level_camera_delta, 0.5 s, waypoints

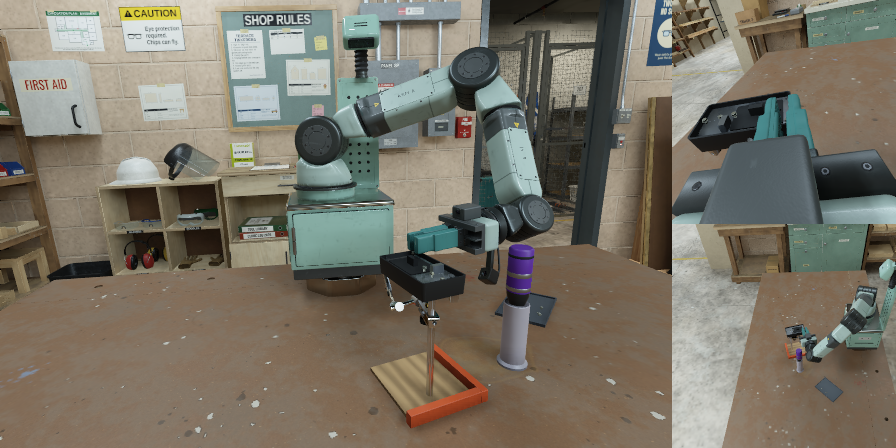R 127 174 559, -94 5 -35, -35 0 94, 11. Camera 391, -1 24 97, 100 4 0

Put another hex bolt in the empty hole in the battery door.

R507484506501502495500
